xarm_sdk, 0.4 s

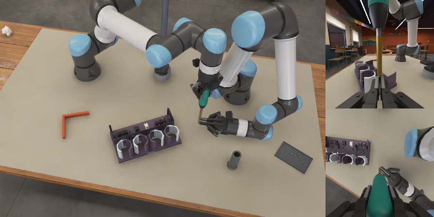R 362 244 1093, -1 0 -100, -61 79 0, 36. L 360 264 892, 0 -100 1, -100 0 0, 3. Camera 1122 219 2011, -58 -11 -81, -19 98 0
right.set_servo_cartesian([362.1, 243.8, 1092.9, 179.9, -0.3, -142.3])
right.set_gripper_position(355)
left.set_servo_cartesian([359.7, 263.6, 892.4, -27.2, -89.5, 117.1])
left.set_gripper_position(32)

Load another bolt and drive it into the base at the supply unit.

right.set_servo_cartesian([361.4, 242.1, 1092.2, 180.1, -0.1, -162.0])
right.set_gripper_position(262)
left.set_servo_cartesian([359.6, 263.5, 893.2, -22.6, -89.4, 112.6])
left.set_gripper_position(40)
